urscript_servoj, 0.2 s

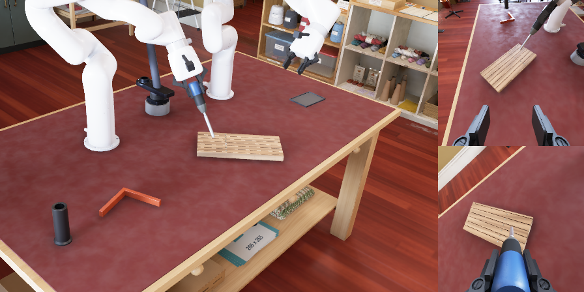R joints 41 -44 22 163 -18 41 105, 275 -79 214, 54 5 -84, -45 -83 -34, 35. L joints -9 -8 -7 126 41 83 -124, 445 283 267, -6 -70 -71, -100 9 0, 60. Camera 1329 -1255 915, -53 68 -51, 76 65 8
servoj([0.7177, -0.7754, 0.3921, 2.8506, -0.3082, 0.7083, 1.8359]) # right
rq_move(155) # right
servoj([-0.1630, -0.1431, -0.1243, 2.2036, 0.7075, 1.4532, -2.1639]) # left
rq_move(82) # left

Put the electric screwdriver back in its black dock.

servoj([0.6602, -0.8013, 0.2765, 2.7919, -0.2610, 0.8997, 1.8168]) # right
rq_move(253) # right
